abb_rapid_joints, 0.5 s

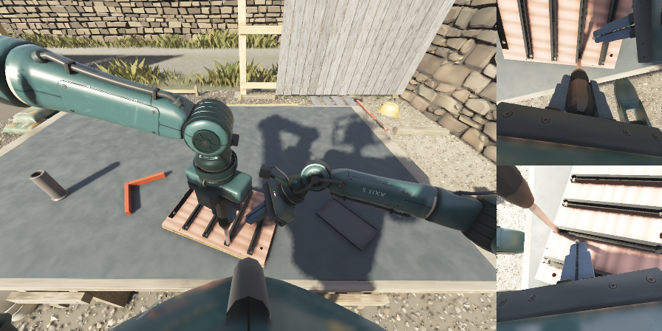R joints 61 41 -81 109 -87 51 -38, 384 -7 62, -9 69 -72, 100 8 -5, 2. L joints 115 24 -110 121 105 -71 62, 335 52 166, 1 0 -100, -47 -88 0, 30. Torso joints 336. Base. Head 0 43. Camera 112 0 510, 73 0 -68, 0 -100 0
T_ROB_R: MoveAbsJ [60.6,41.0,-80.7,108.8,-86.7,50.8,-37.7], vmax, fine, tool0;
T_ROB_R: g_MoveTo 1.6;
T_ROB_L: MoveAbsJ [114.8,24.2,-110.2,121.0,105.4,-70.7,62.3], vmax, fine, tool0;
T_ROB_L: g_MoveTo 29.7;
Set_torso [336.3];
Set_base [0.0,0.0,0.0];
Set_head [0.1,42.9];

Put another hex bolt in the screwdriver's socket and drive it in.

T_ROB_R: MoveAbsJ [57.2,39.3,-81.8,105.5,-87.9,48.1,-44.6], vmax, fine, tool0;
T_ROB_R: g_MoveTo 0.0;
T_ROB_L: MoveAbsJ [114.4,24.1,-110.6,121.0,104.9,-70.3,62.4], vmax, fine, tool0;
T_ROB_L: g_MoveTo 0.0;
Set_head [0.0,42.9];
